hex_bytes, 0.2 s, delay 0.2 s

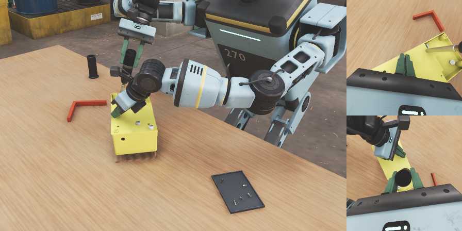R -138 393 1002, -26 86 -43, -96 -27 5, 32. L -177 530 918, -57 75 33, 51 0 86, 2. Base. Camera 656, 0 51 86, 100 0 0

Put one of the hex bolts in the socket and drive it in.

7F67EB8077ED8157F0FFF800800800800800800F1B800800800
